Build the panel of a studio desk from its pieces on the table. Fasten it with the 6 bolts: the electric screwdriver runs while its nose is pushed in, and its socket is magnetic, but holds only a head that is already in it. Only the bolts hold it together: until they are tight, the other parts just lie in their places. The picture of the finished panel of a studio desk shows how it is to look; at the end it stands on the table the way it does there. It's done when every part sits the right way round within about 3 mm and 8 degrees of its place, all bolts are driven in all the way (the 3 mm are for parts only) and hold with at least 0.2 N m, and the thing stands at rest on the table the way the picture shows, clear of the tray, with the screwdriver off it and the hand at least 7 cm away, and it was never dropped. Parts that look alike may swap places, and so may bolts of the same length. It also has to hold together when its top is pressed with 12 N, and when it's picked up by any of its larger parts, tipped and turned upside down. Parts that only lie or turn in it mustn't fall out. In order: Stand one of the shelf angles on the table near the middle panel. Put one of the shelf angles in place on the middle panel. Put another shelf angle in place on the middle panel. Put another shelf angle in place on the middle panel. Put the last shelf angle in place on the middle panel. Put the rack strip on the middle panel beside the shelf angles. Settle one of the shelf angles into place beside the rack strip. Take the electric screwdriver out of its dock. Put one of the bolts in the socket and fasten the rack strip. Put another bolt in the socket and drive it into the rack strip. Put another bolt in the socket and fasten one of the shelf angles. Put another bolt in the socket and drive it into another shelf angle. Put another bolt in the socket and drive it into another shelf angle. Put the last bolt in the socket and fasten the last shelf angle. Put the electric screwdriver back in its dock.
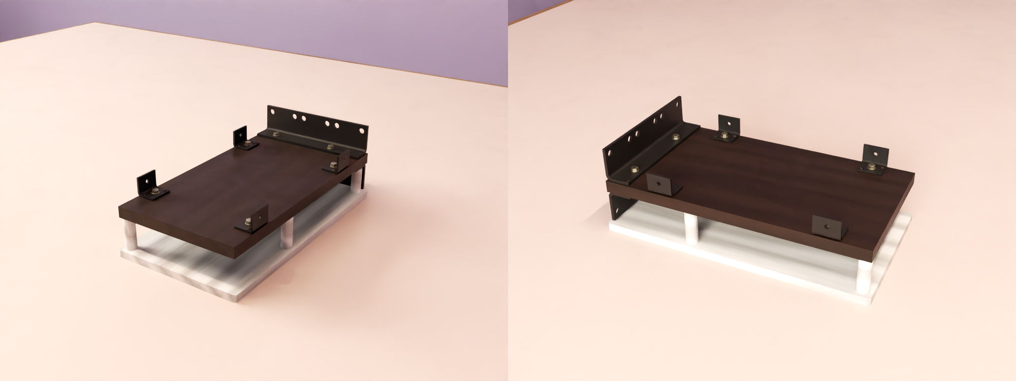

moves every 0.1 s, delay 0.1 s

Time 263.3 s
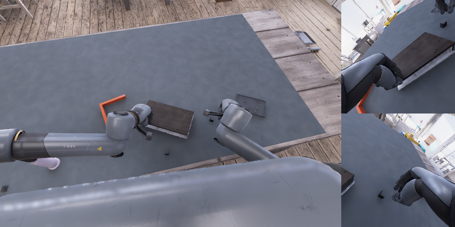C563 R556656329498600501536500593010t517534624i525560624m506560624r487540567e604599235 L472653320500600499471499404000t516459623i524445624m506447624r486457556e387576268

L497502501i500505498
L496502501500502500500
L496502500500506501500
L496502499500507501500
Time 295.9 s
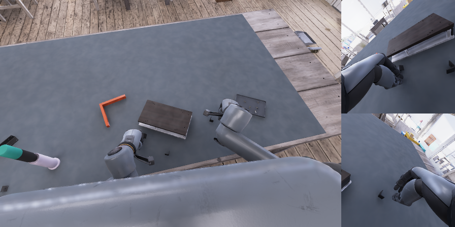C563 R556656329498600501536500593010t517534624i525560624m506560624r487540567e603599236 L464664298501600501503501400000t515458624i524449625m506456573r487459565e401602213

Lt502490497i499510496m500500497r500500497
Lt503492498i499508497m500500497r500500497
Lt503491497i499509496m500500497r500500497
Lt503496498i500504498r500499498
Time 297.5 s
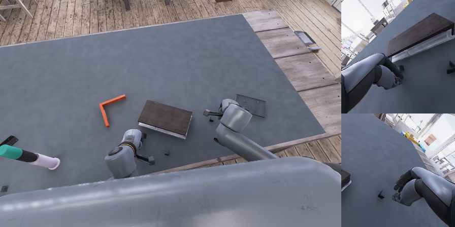C563 R556656329498600501536500593010t517534624i525560624m506560624r487540567e604599235 L465664298501600500503500400000t515458623i524450625m506456569r487459562e402602213

Lt504486495i499514494m500500497
Lt504491497i499509496m500500497r500499497
Lt504491497i499510496m500500498
hold
Lt504491497i499509496
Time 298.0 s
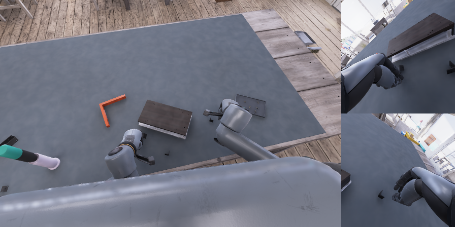C563 R556656329498600501536500593010t517534624i525560624m506560624r487540567e604599235 L465664298501600500503500400000t513456623i524451624m506456566r487458558e402602213

Lt504500500i500499500m500500502r500501502
Lt503501501i500497501m500500505r500501505
Lm500500507r500501506
Lt503499500m500500506r500501505
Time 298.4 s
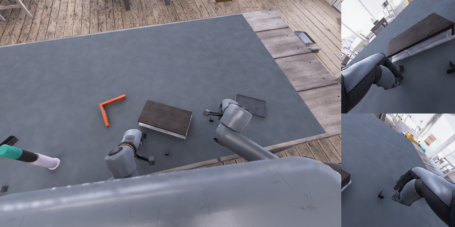C563 R556656329498600501536500593010t517534624i525560624m506560624r487540567e604599235 L465664298501600500503500400000t514460624i524452624m506456568r487459560e402602213

Lt503497499i500501500
Lt503498500i500501500m500500502r500500502
L500496500t503495499i500504499r500500501
L500488500500500499500t503494498i500505498m500500499r500500499
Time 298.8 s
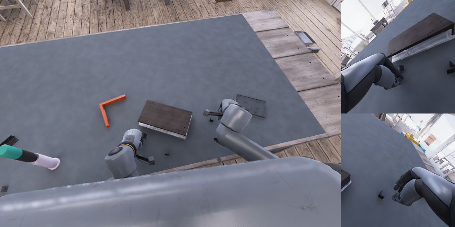C563 R556656329498600501536500593010t517534624i525560624m506560624r487540567e604599235 L465664298501600500503500400000t515459624i524450625m506456574r487460566e402602213

L497485501499500495500t503497499i500502499r500500499
L491490502498500490500t502506500i501493501m500500499
L486496503497500486500t502517501i502481502m500500502r500500501
L485499504497499484500t502520500i502479500r500500502
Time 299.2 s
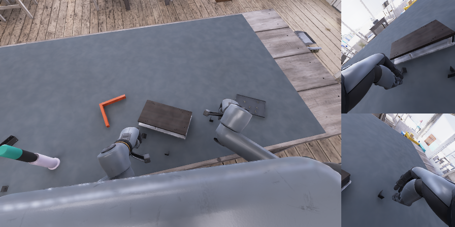C563 R556656329498600501536500593010t517534624i525560624m506560624r487540567e603599235 L462659299512599498503498400000t516461624i524447625m506456573r487460565e396597211

L486500504497499484500
L487501504497500485500
L488501504497500485500e482479504
L487502503498499485500
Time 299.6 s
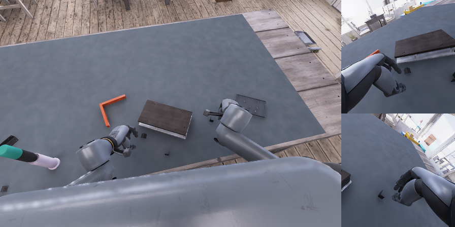C563 R556656329498600501536500593010t517534624i525560624m506560624r487540567e604599235 L457660300535594494502492400020t517479623i526428625m506456575r487460567e388588212

L487502503498499485500
L487502503497499485500
L490501504498500488500
L495501502
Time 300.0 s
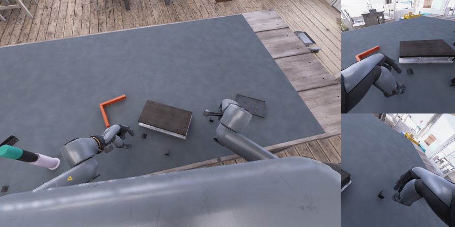C563 R556656329498600501536500593010t517534624i525560624m506560624r487540567e604599235 L452661302555583491502488401020t517479623i526428625m506456575r487460567e382581215

hold
L500500499
hold
hold
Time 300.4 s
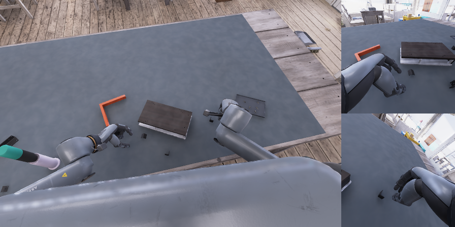C563 R556656329498600501536500593010t517534624i525560624m506560624r487540567e603599235 L451661302557582490501488401020t517479623i526428625m506456575r487460567e382581215

hold
hold
hold
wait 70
L503499500501501504500t500494500i500505500
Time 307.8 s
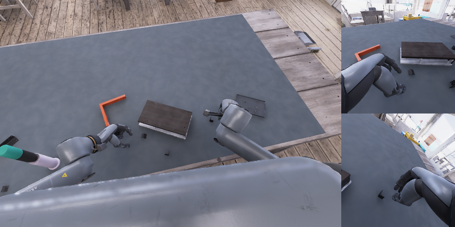C563 R556656329498600501536500593010t517534624i525560624m506560624r487540567e604599235 L451661302557582490501488401020t517479623i526428625m506456575r487460567e382581215

L509496501502503510500t500488500i499511500
L514494502504505515500t500488500i499511500
L515494503504507517500i499509500
L515495503504507517500t500497499i499504499m500500499r500500499
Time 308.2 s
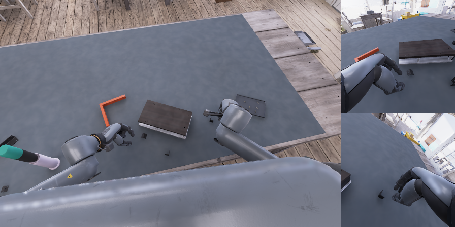C563 R556656329498600501536500593010t517534624i525560624m506560624r487540567e604599235 L455660302542590491497492400004t517468624i525438625m506456575r487460567e385586216

L514496503504506517500t500491498i499509497m500500497r500500497
L515496503504506516500t501486495i499514494e509517513
L515496503505506516500t501487496m500500497r500500497
L514499503504506515500m500500497r500500497
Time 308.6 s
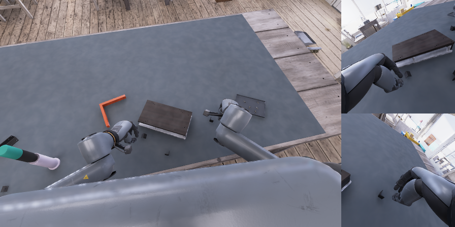C563 R556656329498600501536500593010t517534624i525560624m506560624r487540567e604599235 L461657304517598494489496401000t517459621i524449622m506456572r487460564e390593221

L512505503503505513500m500500497r500500497
L508511504502503508500m500500497r500500497
L504514504t502493498i500507498m500500497r500500497
L501511502500501501500m500500497
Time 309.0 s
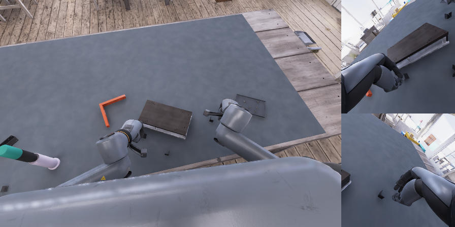C563 R556656329498600501536500593010t517534624i525560624m506560624r487540567e603599235 L465660306501600498483498401000t517459621i524449622m506456568r487459560e394599225

Lt502492497m500500497r500499498
Li500508497m500500497r500499498
Lt502492498m500499498
Lt502493498i500507497m500499498r500499499
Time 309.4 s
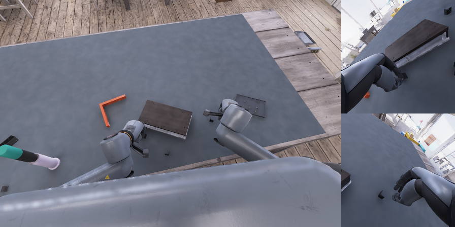C563 R556656329498600501536500593010t517534624i525560624m506560624r487540567e604599235 L465662306500600498483498402000t517458621i524449623m506456565r487459558e395599225

Lt500506502i500494502m500500511r500501509
L500501501m500501511
Lr500501508
L500501500t500502501i500498501
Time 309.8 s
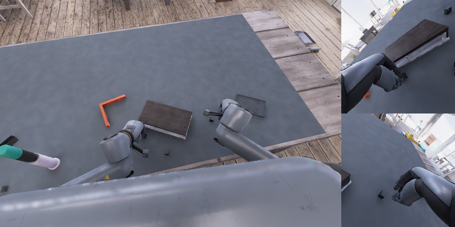C563 R556656329498600501536500593010t517534624i525560624m506560624r487540567e604599235 L465662306500600498483498402000t516463623i524444624m506456574r487460565e395600225

hold
L500502499
L500502500
hold
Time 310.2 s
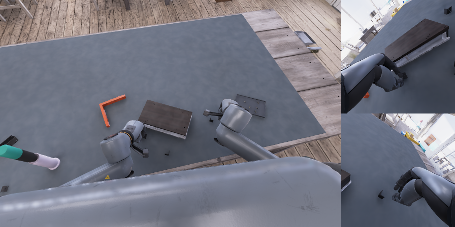C563 R556656329498600501536500593010t517534624i525560624m506560624r487540567e604599235 L465663306500600498483498402000t516464624i524443625m506456575r487460567e395600225

L500501500
hold
hold
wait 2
Le514509483
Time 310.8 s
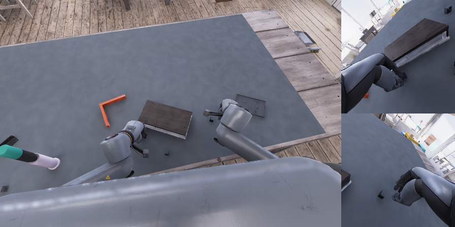C563 R556656329498600501536500593010t517534624i525560624m506560624r487540567e604599235 L465663306500600498483498402000t516464624i524444625m506456575r487460567e395600225

Li500499500
L499501498
L499501497
L499501496
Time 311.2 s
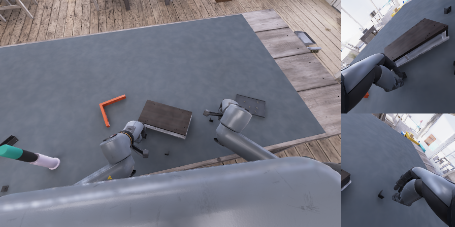C563 R556656329498600501536500593010t517534624i525560624m506560624r487540567e603599235 L465663306500600498483498402000t516464624i524442625m506456575r487460567e398602220

L499501495
L499501494i500501500
L499501493
L499502492
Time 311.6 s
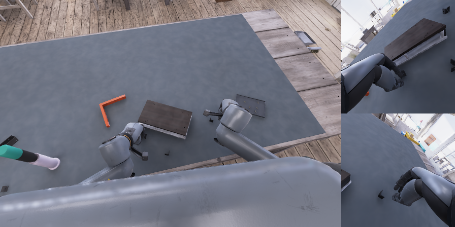C563 R556656329498600501536500593010t517534624i525560624m506560624r487540567e604599235 L464663304501600498483498402000t516464624i524443625m506456575r487460567e398601219

L499501493
L499500493
L499500493
L499501493
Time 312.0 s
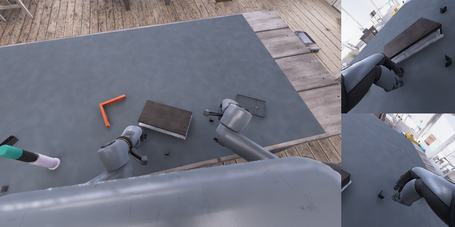C563 R556656329498600501536500593010t517534624i525560624m506560624r487540567e604599235 L464663300500600498483498402000t516464624i524443625m506456575r487460567e397600215

L499501494
L499501494
L499501496
hold
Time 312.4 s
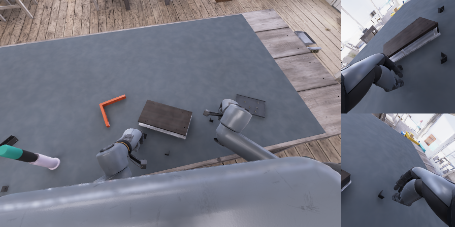C563 R556656329498600501536500593010t517534624i525560624m506560624r487540567e604599235 L464664298500600498483498402000t516464624i524443625m506456575r487460567e397599213

hold
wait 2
Le529512471
hold
hold
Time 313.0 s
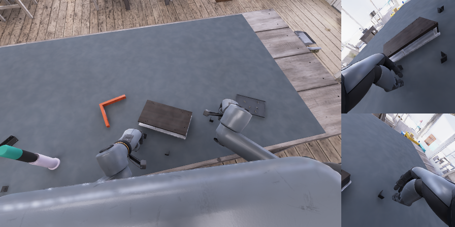C563 R556656329498600501536500593010t517534624i525560624m506560624r487540567e604599235 L464664297501600498483498402000t516464624i524443625m506456575r487460567e405602206

hold
hold
hold
hold
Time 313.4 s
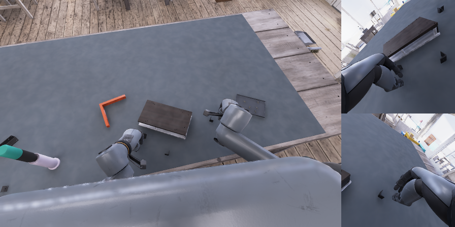C563 R556656329498600501536500593010t517534624i525560624m506560624r487540567e604599235 L464664297500600498483498402000t516464624i524443625m506456575r487460567e405602206

hold
hold
L500500500
hold
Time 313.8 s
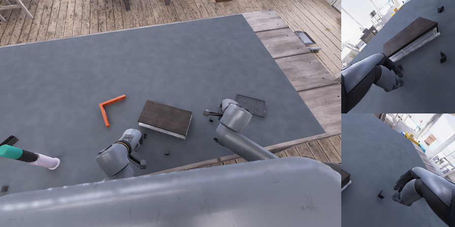C563 R556656329498600501536500593010t517534624i525560624m506560624r487540567e604599235 L463664298500600498483498402000t516464624i524443625m506456575r487460567e404602206

hold
hold
hold
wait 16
L500498500
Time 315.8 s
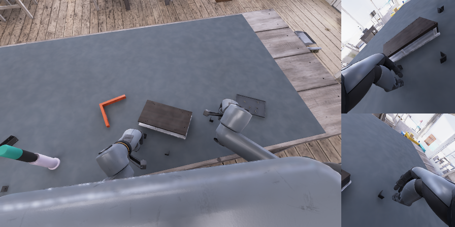C563 R556656329498600501536500593010t517534624i525560624m506560624r487540567e604599235 L464664298500600498483498402000t516464624i524443625m506456575r487460567e404602206

L498491501500499498500
L495485502499498495500t500503500i500497500
L492489503497496491500t501509500i501491500
L490496504496495487500t500514500i501486500
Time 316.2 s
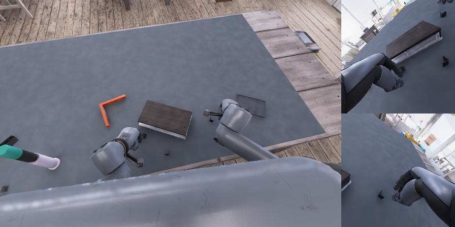C563 R556656329498600501536500593010t517534624i525560624m506560624r487540567e604599235 L462660298508600496486497401002t517467624i525440625m506456575r487460567e402600205

L489499505496495485500t500512500i501488500
L488501505497495485500t500508500
L488501505497494485500
L489501505496494485500
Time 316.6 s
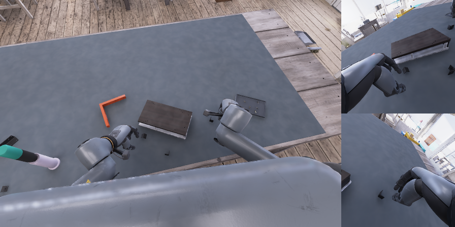C563 R556656329498600501536500593010t517534624i525560624m506560624r487540567e604599235 L457660300531595493493494400020t517479624i526428625m506456575r487460567e397595205

L489502505496495485500
L488502505497495485500
L489501504497494486500
L490501504497495488500
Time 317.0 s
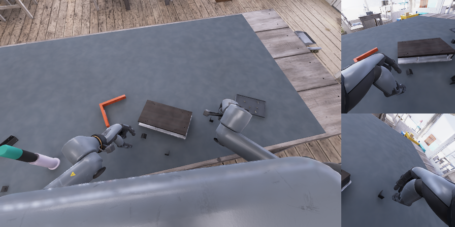C563 R556656329498600501536500593010t517534624i525560624m506560624r487540567e604599235 L453661302552585491500490401021t517479624i526428625m506456575r487460567e391589206

L494501503498497493500
L498500501
hold
hold
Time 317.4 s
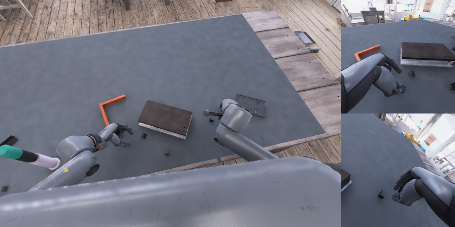C563 R556656329498600501536500593010t517534624i525560624m506560624r487540567e604599235 L452661303557581491502488401021t517479624i526428625m506456575r487460567e389588208

hold
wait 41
Lt501499500i500498500
Lt506487498i501490501m500501499
Lt512469491i502479500m500502495r500501498
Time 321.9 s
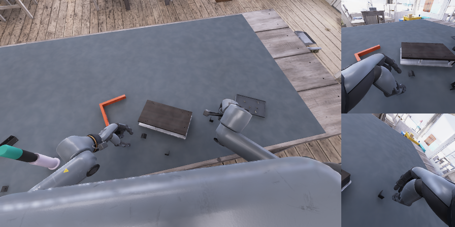C563 R556656329498600501536500593010t517534624i525560624m506560624r487540567e604599235 L452661303557581491502488401021t517479624i526427625m506456575r487460567e389588208

Lt514455480i503472498m500502493r500502496
Lt511458474i503473495m500501494r500501495
Lt506473480m500501495r500501495
Lt503487488m500502496r500501496
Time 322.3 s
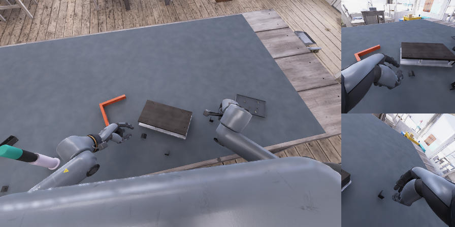C563 R556656329498600501536500593010t517534624i525560624m506560624r487540567e604599235 L452661303557581491502488401000t533432603i529395623m506458568r487461562e389588208

Lt502496496i500497499
Lt501497497m500501499
hold
Lt500499499
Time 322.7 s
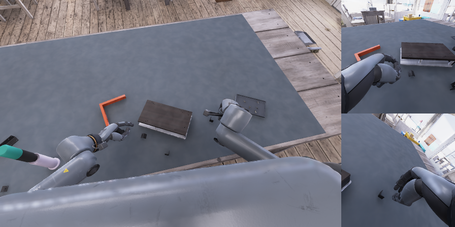C563 R556656329498600501536500593010t517534624i525560624m506560624r487540567e604599235 L452661303557581491502488401000t535424595i530390621m506460565r487462559e389588208

hold
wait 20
L502499499500500502500
L511495496501500510500
L519491494502499518500e529523484
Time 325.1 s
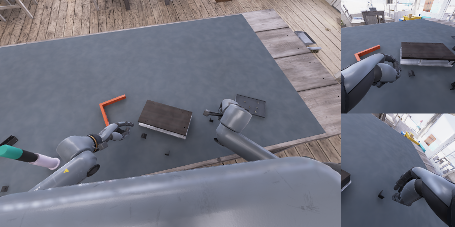C563 R556656329498600501536500593010t517534624i525560624m506560624r487540567e604599235 L453661302554583491502488401000t535423594i530390621m506460565r487462559e392590205

L523488493502498523500
L525487492503497526500
L525488493503497526500
L523491493502498524500
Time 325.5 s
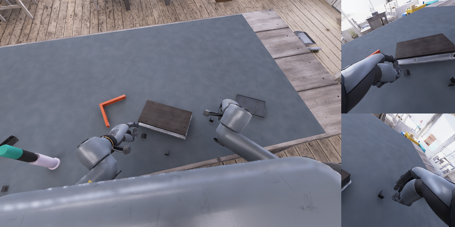C563 R556656329498600501536500593010t517534624i525560624m506560624r487540567e603599235 L462656299523597496508494401000t535423594i530390621m506460565r487462559e408602201

L516498496502499517500
L509505498501499509500
L503506499500500504500
L501502500
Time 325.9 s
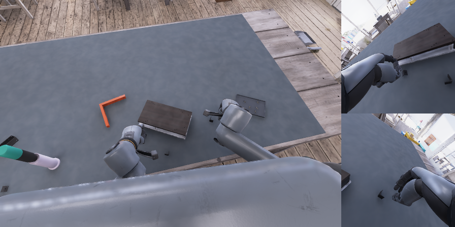C563 R556656329498600501536500593010t517534624i525560624m506560624r487540567e603599235 L467655297502600498512498401000t535423594i530390621m506460565r487462559e415607203

hold
hold
hold
hold
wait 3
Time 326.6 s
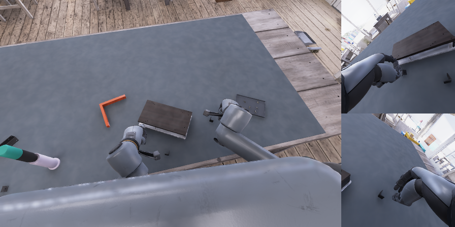C563 R556656329498600501536500593010t517534624i525560624m506560624r487540567e604599235 L467655297501600498511498401000t535423594i530390621m506460565r487462559e416607203

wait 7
L500503500
L500509500e498500502
L500513500
L501514499
L501510499
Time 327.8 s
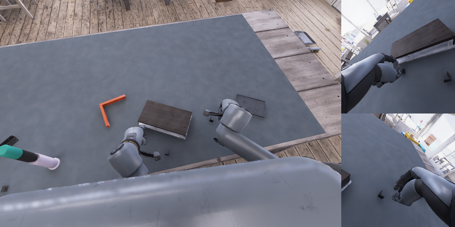C563 R556656329498600501536500593010t517534624i525560624m506560624r487540567e604599235 L467659297501600498511498401000t535423594i530390621m506460565r487462559e415607204

hold
hold
L500500500
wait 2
L500502500
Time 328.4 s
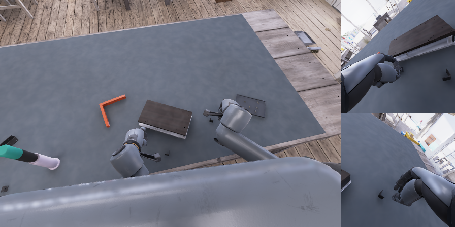C563 R556656329498600501536500593010t517534624i525560624m506560624r487540567e604599235 L468661297501600498511498401000t535423594i530390621m506460565r487462559e416607204

L499503500
L499504500501499500500
L500505500
L501504500500500500500
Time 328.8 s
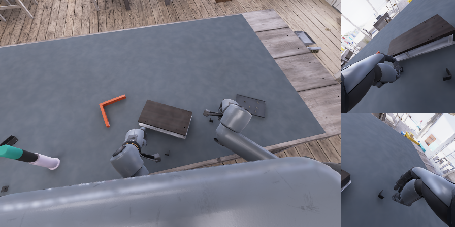C563 R556656329498600501536500593010t517534624i525560624m506560624r487540567e604599235 L467663297501600499512499401000t535423594i530390621m506460565r487462559e416607203

L500503500
L500504500
L500505500
L500504500
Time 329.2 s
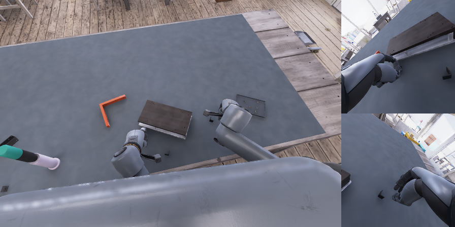C563 R556656329498600501536500593010t517534624i525560624m506560624r487540567e604599235 L467665297501600499512498401000t535423594i530390621m506460565r487462559e416608204

L500503500
L500504500
L500504500
L500504500
